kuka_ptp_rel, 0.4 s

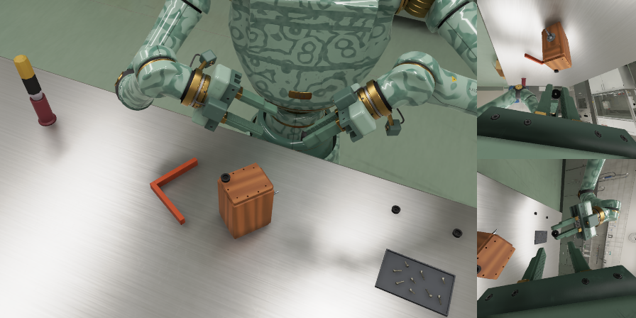R joints 52 29 -18 116 129 -102 -97, 459 -71 301, 1 91 -43, -17 42 89, 44. L joints 75 42 -57 125 102 -72 1, 452 20 261, 19 -76 -62, 96 3 26, 17. Torso joints 259. Base. Camera 1066 -32 933, -62 -9 -78, -14 99 0

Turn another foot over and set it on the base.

R: PTP_REL {A1 -3.39, A2 -3.31, A3 1.92, A4 0.21, A5 -1.89, A6 2.90, A7 -3.25}
L: PTP_REL {A1 -3.22, A2 -2.94, A3 3.46, A4 -3.64, A5 3.41, A6 6.77, A7 -5.07}
L: GRIP(0.0)
